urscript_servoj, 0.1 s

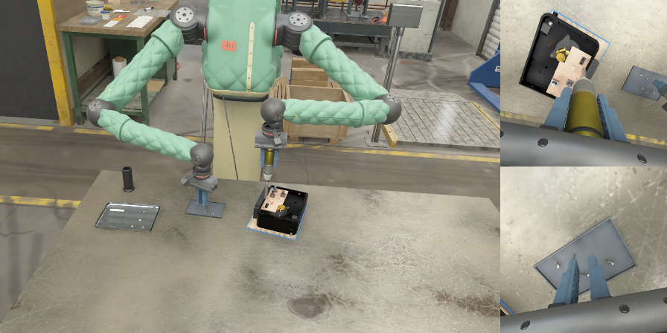R joints 49 37 -74 106 -124 89 92, 663 -92 48, 0 0 -100, -43 -90 0, 14. L joints 62 44 -70 116 71 -98 67, 672 152 247, 0 0 -100, -1 -100 0, 34. Torso joints 796. Base. Camera 2036 102 1041, -86 -1 -51, -4 100 5
servoj([0.8511, 0.6377, -1.2998, 1.8564, -2.1687, 1.5472, 1.5972]) # right
rq_move(223) # right
servoj([1.0745, 0.7715, -1.2187, 2.0325, 1.2449, -1.7153, 1.1695]) # left
rq_move(177) # left
set_torso([0.796])
set_base([0.000, 0.000, 0.0000])

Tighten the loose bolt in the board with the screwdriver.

servoj([0.8923, 0.6437, -1.3535, 1.8605, -2.1451, 1.5218, 1.3002]) # right
servoj([1.0793, 0.7454, -1.2210, 1.9824, 1.2332, -1.7101, 1.1444]) # left
rq_move(252) # left
